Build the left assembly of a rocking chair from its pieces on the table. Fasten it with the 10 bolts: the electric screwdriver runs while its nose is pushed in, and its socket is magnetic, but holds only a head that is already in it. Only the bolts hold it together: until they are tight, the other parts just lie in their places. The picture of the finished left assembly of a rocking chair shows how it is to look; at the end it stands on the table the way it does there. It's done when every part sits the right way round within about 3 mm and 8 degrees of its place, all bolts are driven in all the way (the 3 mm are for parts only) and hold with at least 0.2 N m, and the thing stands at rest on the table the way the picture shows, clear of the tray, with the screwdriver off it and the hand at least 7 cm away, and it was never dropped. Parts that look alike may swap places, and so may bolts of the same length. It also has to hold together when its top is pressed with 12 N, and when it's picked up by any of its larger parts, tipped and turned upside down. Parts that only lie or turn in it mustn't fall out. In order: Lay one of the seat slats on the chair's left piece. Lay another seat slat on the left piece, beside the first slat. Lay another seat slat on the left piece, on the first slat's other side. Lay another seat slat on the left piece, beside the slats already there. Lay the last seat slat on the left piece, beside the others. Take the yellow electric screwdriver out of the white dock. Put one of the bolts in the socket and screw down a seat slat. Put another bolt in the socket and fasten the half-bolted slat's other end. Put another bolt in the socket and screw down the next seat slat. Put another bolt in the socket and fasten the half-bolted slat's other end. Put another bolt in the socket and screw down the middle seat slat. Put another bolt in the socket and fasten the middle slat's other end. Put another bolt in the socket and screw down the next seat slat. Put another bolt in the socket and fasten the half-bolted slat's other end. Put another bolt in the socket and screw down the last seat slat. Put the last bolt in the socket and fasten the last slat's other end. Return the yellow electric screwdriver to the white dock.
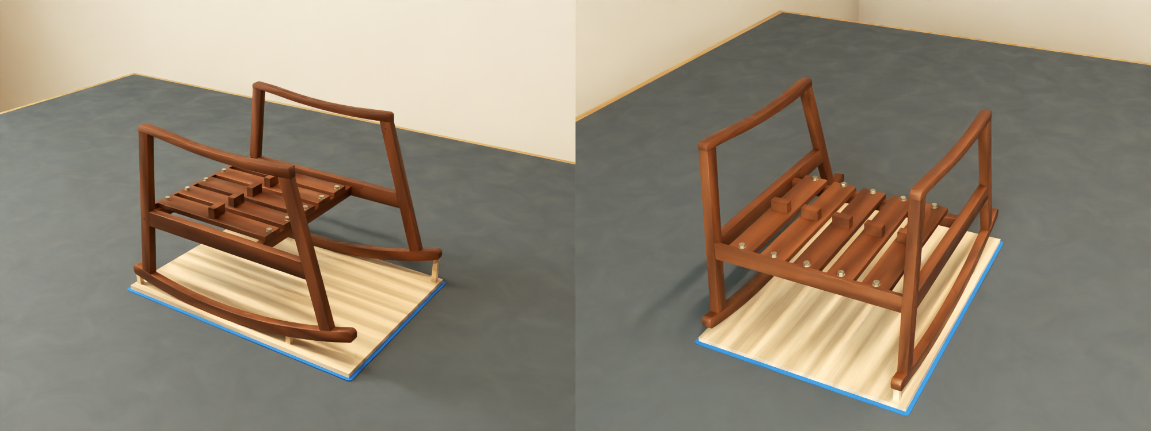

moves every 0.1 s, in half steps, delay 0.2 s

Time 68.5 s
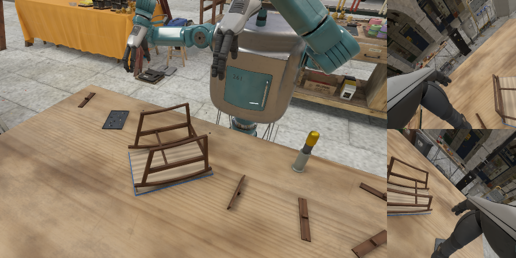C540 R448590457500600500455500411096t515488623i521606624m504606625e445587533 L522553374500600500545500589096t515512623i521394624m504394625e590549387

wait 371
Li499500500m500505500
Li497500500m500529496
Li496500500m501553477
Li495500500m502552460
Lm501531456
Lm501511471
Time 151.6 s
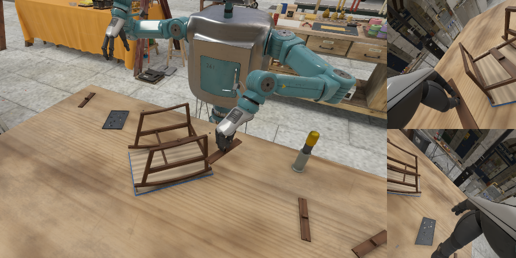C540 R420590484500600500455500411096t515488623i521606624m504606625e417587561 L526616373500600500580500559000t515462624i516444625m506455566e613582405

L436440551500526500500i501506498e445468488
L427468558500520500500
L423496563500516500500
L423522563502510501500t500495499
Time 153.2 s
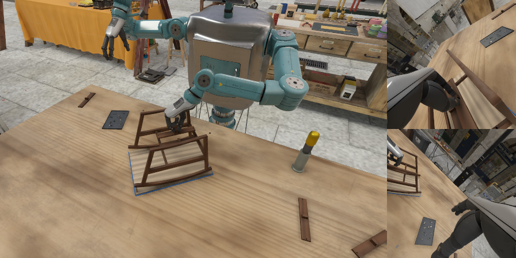C540 R420590484500600500455500411096t515488623i521606624m504606625e417587561 L486634407500600500594500534000t515463624i516444625m506455566e581592405

hold
hold
hold
hold
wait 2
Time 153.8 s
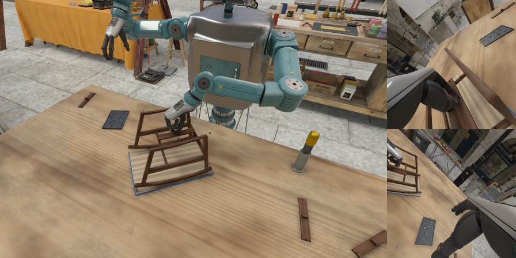C540 R420590484500600500455500411096t515488623i521606624m504606625e417587561 L486635407500600500594500534000t515463624i516444625m506455566e581592405

hold
hold
hold
Lt500494499
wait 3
Lt501494498
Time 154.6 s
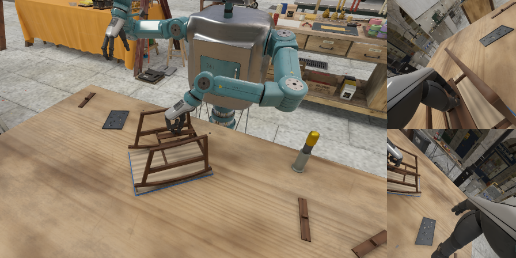C540 R420590484500600500455500411096t515488623i521606624m504606625e417587561 L486635407500600500594500534000t515463625i516444625m506455566e581592405

hold
hold
hold
hold
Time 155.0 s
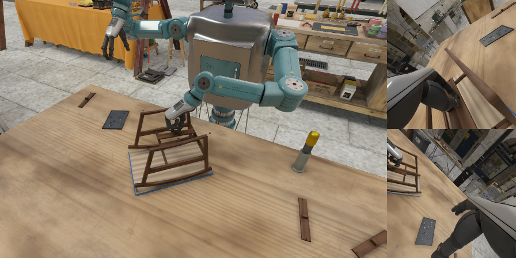C540 R420590484500600500455500411096t515488623i521606624m504606625e417587561 L486635407500600500594500534000t515462625i516444625m506455566e581592405

L500504500
L500510500
L499512502502500501500
L499510502
L500510500
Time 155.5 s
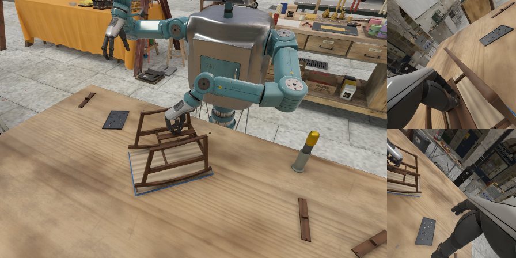C540 R420590484500600500455500411096t515488623i521606624m504606625e417587561 L486636407500600500594500534000t515462625i516444625m506455566e581593405

L502508501
L502506501
L502504501
L502504501
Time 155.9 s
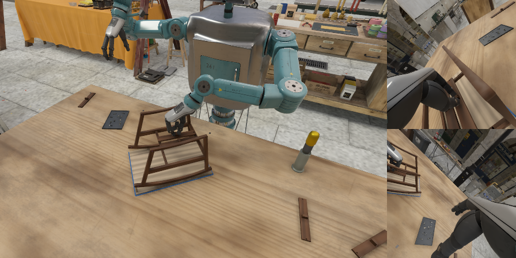C540 R420590484500600500455500411096t515488623i521606624m504606625e417587561 L486638407500600500594500534000t515462625i516444625m506455566e581594405

L504504501
hold
L502504501500500500500
hold
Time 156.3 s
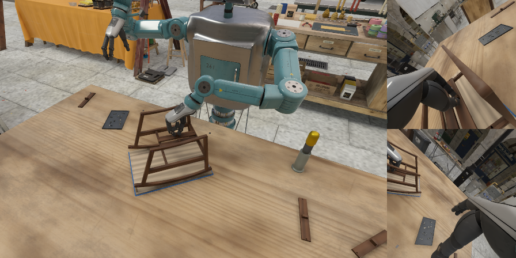C540 R420590484500600500455500411096t515488623i521606624m504606625e417587561 L486638407500600500594500534000t515462624i516444625m506455566e582595405

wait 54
Ri499500500m500496500
Ri497500500m500476497
Ri496500500m501450480
Ri495500500m502445456
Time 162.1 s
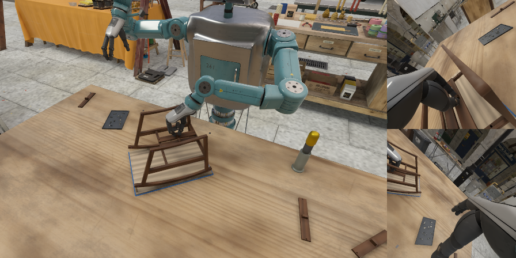C540 R420590484500600500455500411096t515488623i521606624m504603625e417587561 L486638407499600500594500534000t515462624i516444625m506455566e582595405

Rm502466457
Rm501488474
Rm500497492
Rm500499494
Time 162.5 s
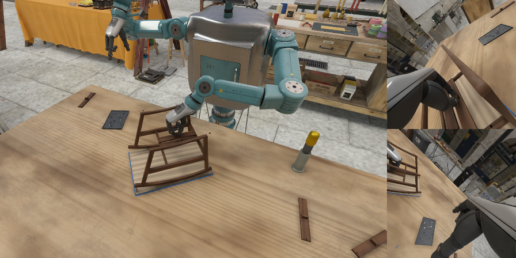C540 R420590484500600500455500411073t515488623i515605624m506545582e417587561 L486638407499600500594500534000t515462624i516444625m506455566e582595405

hold
hold
Li501505499
hold
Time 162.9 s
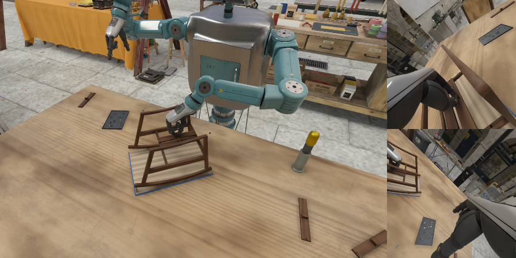C540 R420590484500600500455500411072t515488623i515605624m506544574e417587561 L486638407499600500594500534000t515462624i516444625m506455566e582595405

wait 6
R497502501t500503501i500497501 Lt501496499i500504499
R488512504500498500500 Lt500499500i500501500
R475524510i500492502 Lt500501500i500499500
R460536515500496500500t500505501i500493501 Lt500501500i500499500
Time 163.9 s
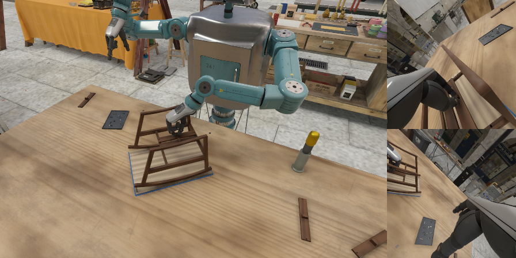C540 R419591485500600500455500411069t515490624i515603624m506544574e417589561 L486638407499600500594501534000t515462625i516443626m506455566e582595405

R453542519500494500500t500507501i500493501e519562505 Lt500502500i500498500
R450542520500492500500t500512500i500496500 L500500500t500503500i500497500
R450542520500492500500t500511500i500494500 L502496501t500506500i499493500m500500501e501490498
R450542520502490501500t500510500i500490500e522532517 L503478499t500508500i499490500m500501504
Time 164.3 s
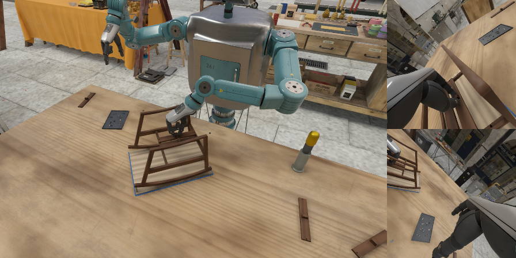C540 R410599488500600500459500409057t515498625i515595626m506544574e421602561 L487638407500600500594500534001t515464625i516442626m506455566e582595405

R451542518502488501500t500502500i500496500e519520522 L508458496500498500500i499494500m500500502
R451544518499488502500t500515500i500485500m500500498 L526440488500494500500m500500502
R451546518499486502500t501522498i501478498m500500497 L545430476500492500500i500501500m500500502
R450544520500486500500t502532494i503469494m500500497 L557424468500488500500m500500502
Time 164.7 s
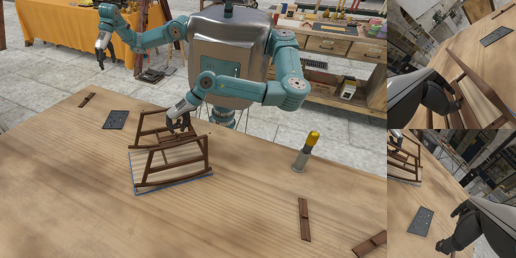C540 R400608492501600500467500406042t515508625i515585626m506544573e425608564 L489631406500600500593500536012t515472625i515434626m506456569e584590404

R448544519502486501500t503534490i504468490m500500497 L563426464500484500500m500500502
R448544519500486500500t502528490i503474490m500500497 L567428463500480500500m500500502
R450546520499488502500t501518494i501485494m500500497 L572432461501478498500m500500502
R447548521499488502500t501516494i502486494m500500497 L575436460501474498500m500500502e557460502
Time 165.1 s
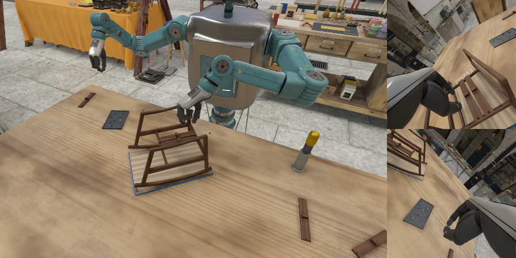C540 R389618496501600500477500403000t517542619i518552619m506544569e427612564 L502615399499600500589501546012t515472625i515435626m506456572e595583402

R442552523502490501500t502518493i503484493m500500497 L579440459501470498500
R440554523502492501500t499486505i498513505m500500503 L584450457501466498500m500500501
R440554523501494503500 L590460454500466500500m500500501
R438556522 L591470455500468500500
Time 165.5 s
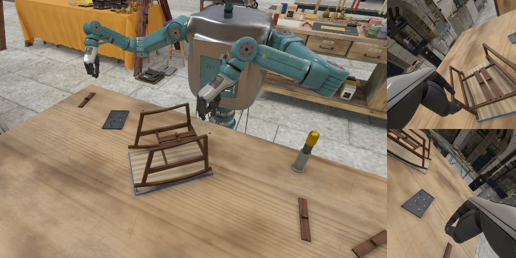C540 R377629501501600500485500401000t516542621i517553622m506544567e427612564 L519602390499600500577501564012t515472625i515435626m507456573e608576404

R437558521m500500502 L591478455501468498500
R437558519500500500500m500500502 L592486453501470498500
R438558517m500500502 L595492452501474498500e566494529
R442556519m500500502 L597498451499478497500
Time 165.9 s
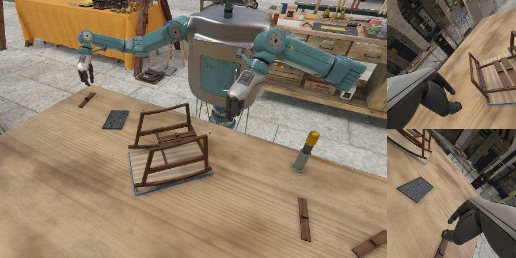C540 R364641506501600500486500401010t515529625i515564625m506544571e424610561 L538597380499600500560500580012t515472625i515435626m507456574e622574408

R448556519m500500502 L595500452498482499500
R463552514 L584502457500486500500
R478542509 L572500461500490500500
R490532505 L553502473
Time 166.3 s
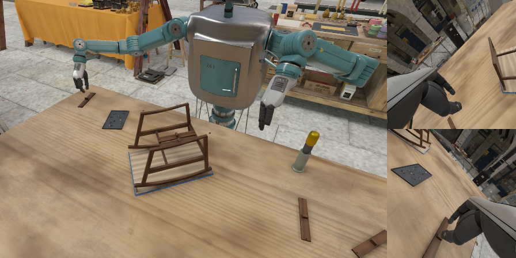C540 R353652510501600500486500401011t515528625i515565625m506544574e420607553 L558597370499600500548501588012t515472625i515435626m507456574e635574415

R496524500 L535502481501496498500
R498514499 L519500488
R500508500 L511500493
L505500498
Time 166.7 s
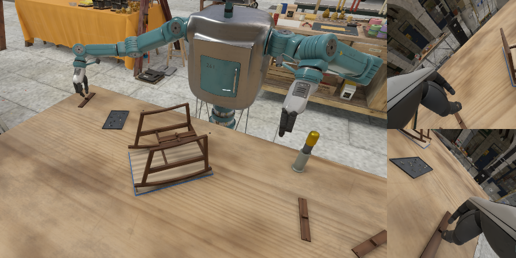C540 R352658510501600500486500401011t515528625i515565625m506544574e420608551 L566597366500600500545500589012t515472625i515435626m507456574e639575417

R500502500
hold
hold
hold
